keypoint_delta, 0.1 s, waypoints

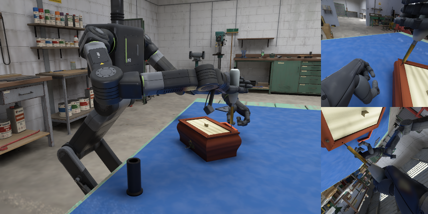R 322 149 874, 99 11 7, -9 21 97, 0, tips 18 66 115, 21 79 125, 4 43 122, -12 59 120, -28 90 109. L 317 325 976, -39 75 -54, -81 0 59, 2, tips 17 -34 106, 18 -59 107, 6 -44 74, -10 -40 66, -22 -39 59. Base. Camera 401, 0 24 97, 100 1 0

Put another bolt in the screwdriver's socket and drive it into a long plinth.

R500503497500502502500501503t501519487i499495500m501491495r500500500l501500500 L499499500504500497497500502t500499500i500500500m500500499r500500500l500501500 B500500500
